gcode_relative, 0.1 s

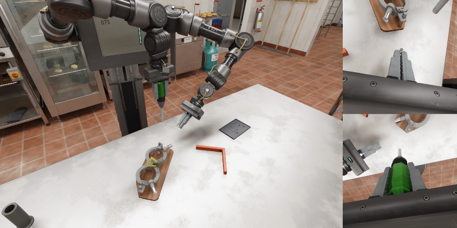R 392 80 264, 1 0 -100, 17 -98 1, 33. L 399 169 72, 24 -75 -62, -92 -38 10, 2. Base. Camera 1018 -119 642, -75 29 -59, 38 93 -2

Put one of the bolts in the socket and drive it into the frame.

T1 G91 G1 X0.0 Y0.0 Z0.0 A0.0 B0.0 C0.0 S1.2
T2 G91 G1 X-2.2 Y-18.2 Z4.1 A-2.8 B-2.5 C-0.5 S0.0
